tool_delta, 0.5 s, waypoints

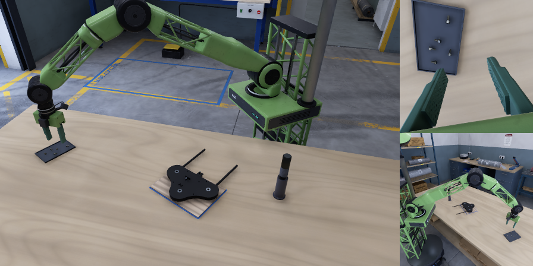R -613 826 1094, 0 100 0, 96 0 -29, 60. Base. Camera 923, 0 59 81, 100 0 0

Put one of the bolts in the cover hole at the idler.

R509480492500500581500
